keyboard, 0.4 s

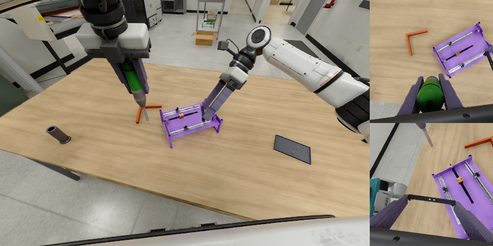R 79 335 345, -54 78 -32, 9 44 90, 112. L -143 232 336, -1 98 22, 100 1 0, 36. Base. Head -5 50. Camera 540, 0 76 65, 100 0 0

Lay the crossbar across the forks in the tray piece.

R> a59 f22 w48 i17 q17 j6 x10 L> x36
